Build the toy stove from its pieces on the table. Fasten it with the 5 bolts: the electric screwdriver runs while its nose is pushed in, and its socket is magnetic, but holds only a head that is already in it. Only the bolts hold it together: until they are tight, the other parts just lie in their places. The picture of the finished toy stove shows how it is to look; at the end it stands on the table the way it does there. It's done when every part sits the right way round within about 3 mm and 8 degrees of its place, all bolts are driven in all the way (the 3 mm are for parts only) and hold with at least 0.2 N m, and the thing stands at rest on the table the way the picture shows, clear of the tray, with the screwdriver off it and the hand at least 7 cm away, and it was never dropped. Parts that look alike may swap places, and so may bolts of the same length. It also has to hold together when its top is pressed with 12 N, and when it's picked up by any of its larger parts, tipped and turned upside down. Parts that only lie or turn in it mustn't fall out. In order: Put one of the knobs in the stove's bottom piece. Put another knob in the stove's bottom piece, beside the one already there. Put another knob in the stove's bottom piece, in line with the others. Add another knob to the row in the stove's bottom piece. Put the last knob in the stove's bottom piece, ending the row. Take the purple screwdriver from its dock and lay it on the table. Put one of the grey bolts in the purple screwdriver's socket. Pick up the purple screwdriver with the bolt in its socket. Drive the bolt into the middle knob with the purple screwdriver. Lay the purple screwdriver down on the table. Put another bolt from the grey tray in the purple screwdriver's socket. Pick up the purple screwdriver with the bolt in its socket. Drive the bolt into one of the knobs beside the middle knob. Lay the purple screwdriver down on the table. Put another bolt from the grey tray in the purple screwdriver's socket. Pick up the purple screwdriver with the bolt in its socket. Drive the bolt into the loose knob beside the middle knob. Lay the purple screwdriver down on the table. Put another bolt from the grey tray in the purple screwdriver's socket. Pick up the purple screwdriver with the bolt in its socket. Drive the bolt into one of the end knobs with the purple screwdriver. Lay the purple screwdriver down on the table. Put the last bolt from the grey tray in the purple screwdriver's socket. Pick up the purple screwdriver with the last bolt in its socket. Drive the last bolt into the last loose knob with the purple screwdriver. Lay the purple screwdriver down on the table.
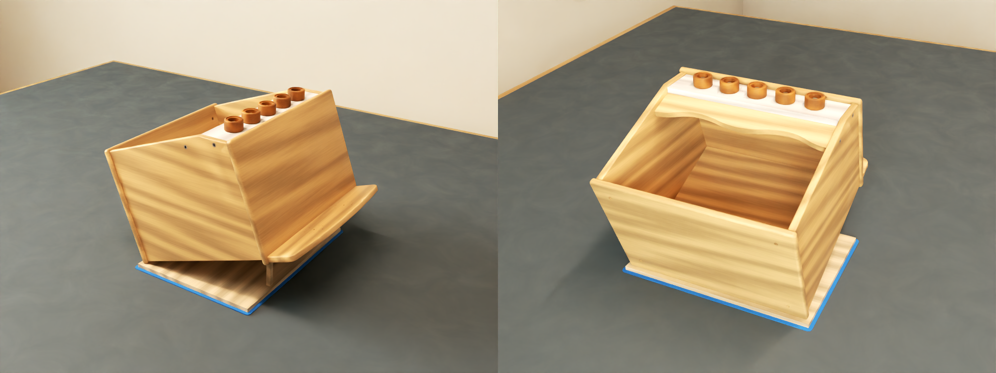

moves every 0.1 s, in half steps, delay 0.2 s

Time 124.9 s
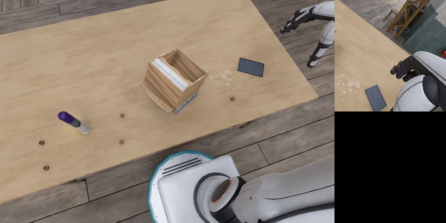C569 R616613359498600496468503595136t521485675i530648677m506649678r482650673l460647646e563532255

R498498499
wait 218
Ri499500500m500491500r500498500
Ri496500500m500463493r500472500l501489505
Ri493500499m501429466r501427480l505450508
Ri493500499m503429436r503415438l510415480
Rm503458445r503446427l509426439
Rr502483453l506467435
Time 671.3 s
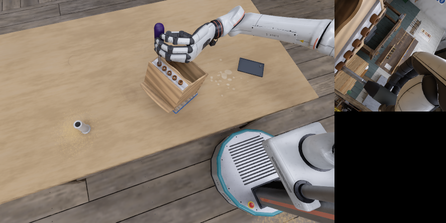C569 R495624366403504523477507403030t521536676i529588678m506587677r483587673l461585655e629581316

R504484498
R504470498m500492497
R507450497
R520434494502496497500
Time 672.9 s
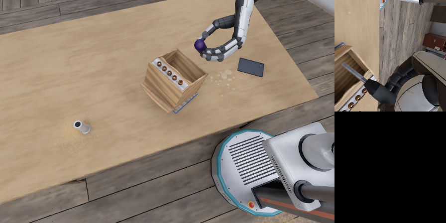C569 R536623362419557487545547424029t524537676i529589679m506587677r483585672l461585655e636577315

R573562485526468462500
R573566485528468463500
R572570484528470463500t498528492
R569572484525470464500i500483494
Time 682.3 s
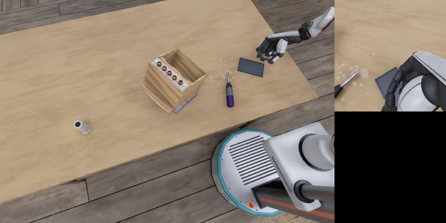C569 R628682394465577446453536581000t526555651i528572652m509562600r486557590l470556580e670568314

R531524522547468497500m500501502r500500502
R531528522545470493500
R529532521541474491500
R526534519531482491500
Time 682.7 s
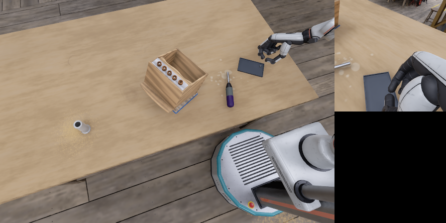C569 R635687400476592468433508574000t525553654i526580656m509561604r486557593l470555584e672568314

R521536516518488495500
R512524510509494496500
R505508503504498498500
hold
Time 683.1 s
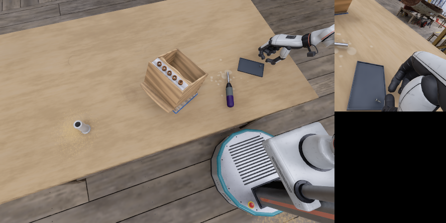C569 R641694405484598487423496564000t525552654i526581656m509562606r486557594l470555584e674570317

R499498497500500500500
hold
hold
hold
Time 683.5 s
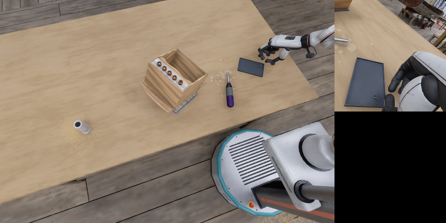C569 R641696406485598488422496563000t525552654i526581656m509562606r486557594l470555584e674571318

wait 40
R497502493504500493500
R495508490508498484500
R491512485511496479500
R490516482512496477500
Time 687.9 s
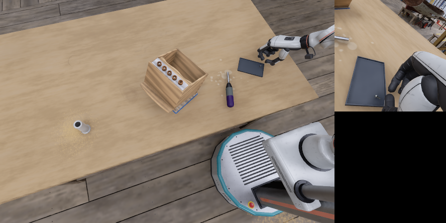C569 R641696406487599489422496563000t525552654i526581656m509562606r486557594l470555584e673570318

R492516483512496481500
R495514490507498488500
R499512494504500493500
R500512496
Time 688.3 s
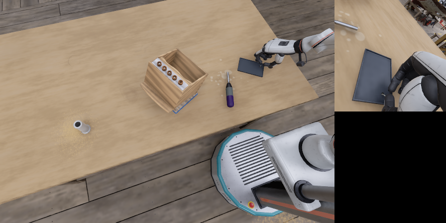C569 R639700402503600498421504561000t525552654i526581656m509562606r486557594l470555584e670568313

R501506498
hold
hold
hold
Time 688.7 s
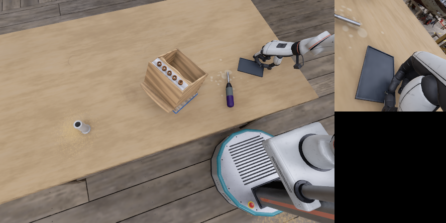C569 R639702402505600499421504561000t525552654i526581656m509562606r486557594l470555584e669568313

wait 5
Rt500505500i501495500
hold
Ri501495500
Rt500503500i500496500
R499500497t500500499i500499499m500500499r500500499
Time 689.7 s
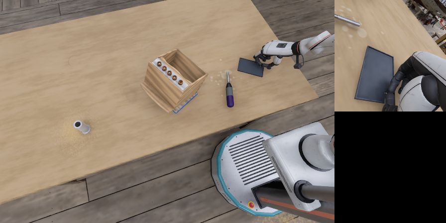C569 R639702402505600499421504561000t525557654i527577657m509562606r486557594l470555584e669568313

R497500493500502500500t500503499i500496498m500500496r500500496l500501497
R495498490500506500500m500499495l501501496
R493498489500508500500m500500495r500500496
R491498487500508500500m500500495r500500496l501501496
R488500485500508500500m500500496r500500496
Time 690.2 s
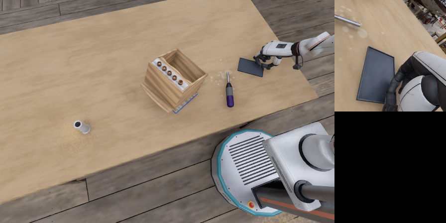C569 R639702401505600499422505562000t524557654i526575656m509562602r486557591l470556582e669567312

R488498485500508500500m500500496r499500496l500501497
R488498485500506500500m500500496r499501496l500501497
R488498485500504500500m500500496l500501497
R488500485m500501497r500502498
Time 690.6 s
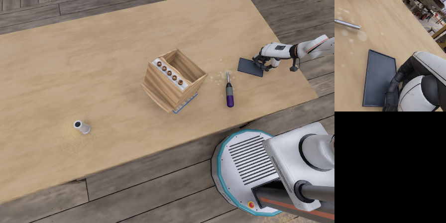C569 R636703398505600498426505567000t524557654i526575657m510562596r486557586l470557577e668566310

R488498485r500502498
R490498489
R490498489m499500499r500502498
R490500489
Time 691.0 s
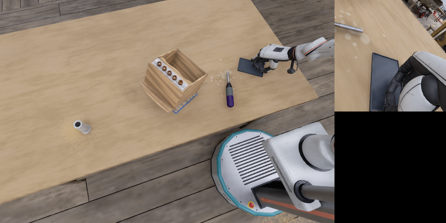C569 R634702395505600498427505569000t524557654i526575657m510563592r486559583l469558575e667565307

R494500491m500500501r500501500
Rt500499499i500501499m500501504r499500504l501498503
R501498498t500496500i499505500m500499506r500498505l501498508
Rt500495500i499506500m500499512r500497510
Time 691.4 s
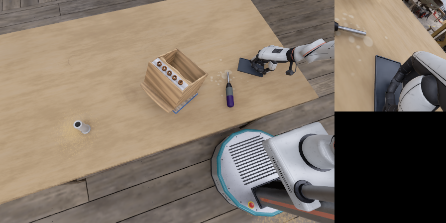C569 R632703394505600498427505569000t524557654i526575657m509563592r486560581l469558574e666565306

Rl500499505
Rr500499506l500500503
R503494499l500500502
R503486502
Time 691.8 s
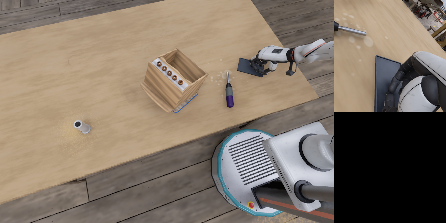C569 R632702393505600498427505568000t524553654i526581657m509562603r486557591l470556582e666565306

R506478506498500506500
R509476508494498517500
R515478510488496526500
R518478513487496528500
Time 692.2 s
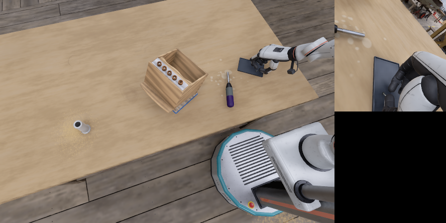C569 R632700394503600498427504568000t524552654i526582657m509562605r486557594l470556584e667564305

R512484510491498522500
R507492504494498513500
hold
hold
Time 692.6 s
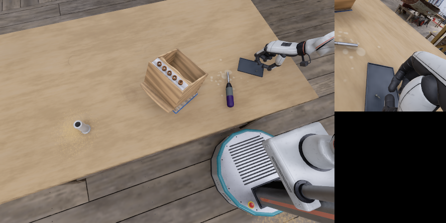C569 R635696397486599490425496567000t524552654i526582657m509562605r486557594l470556584e671566310

hold
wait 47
R497506493
R491518487500498500500
R489526484500496500500
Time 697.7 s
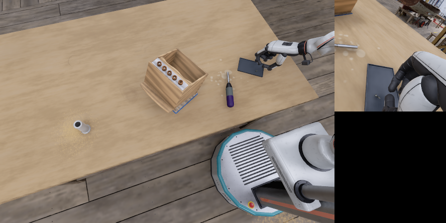C569 R635696397484598489425495566000t524552654i526582657m509562605r486557594l470556584e671567311

R492524486
R496518491500498500500
R498514496
R498510499
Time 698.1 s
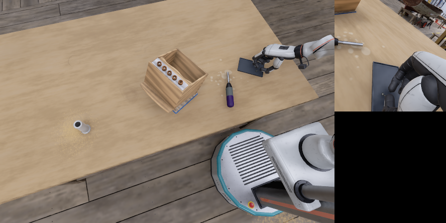C569 R633700394484598488424496565000t524552654i526582657m509562605r486557594l470556584e671568313

R501508498
R501504498
R501502498
Rt500500501
